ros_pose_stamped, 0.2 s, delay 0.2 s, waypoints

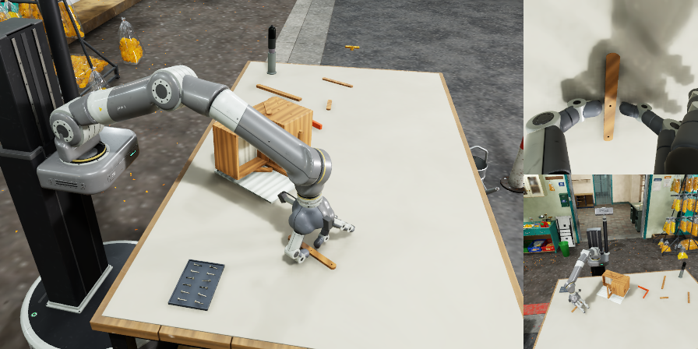R 788 -146 6, 6 9 -99, 55 83 11, 26, tips 0 -26 158, 30 125 157, 0 24 160, -30 125 157. Base. Camera 883 -1075 855, -20 81 -55, 97 24 0
pose: {position: {x: 0.7879, y: -0.1459, z: 0.0064}, orientation: {x: 0.289, y: 0.956, z: 0.054, w: 0.017}}
gripper: {position: 0.0264}
thumb: {thumb_x: 0.0000, thumb_y: -0.0257, thumb_z: 0.1576}
index: {index_x: 0.0303, index_y: 0.1247, index_z: 0.1566}
middle: {middle_x: 0.0000, middle_y: 0.0240, middle_z: 0.1603}
ring: {ring_x: -0.0303, ring_y: 0.1246, ring_z: 0.1571}
base: {forward: 0.0000, left: 0.0000, turn_left: 0.000}

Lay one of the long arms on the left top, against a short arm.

pose: {position: {x: 0.7874, y: -0.1452, z: 0.0069}, orientation: {x: 0.287, y: 0.956, z: 0.054, w: 0.017}}
gripper: {position: 0.0157}
thumb: {thumb_x: 0.0000, thumb_y: -0.0197, thumb_z: 0.1576}
index: {index_x: 0.0303, index_y: 0.1248, index_z: 0.1570}
middle: {middle_x: 0.0000, middle_y: 0.0190, middle_z: 0.1603}
ring: {ring_x: -0.0303, ring_y: 0.1241, ring_z: 0.1576}
base: {forward: 0.0000, left: 0.0000, turn_left: 0.001}
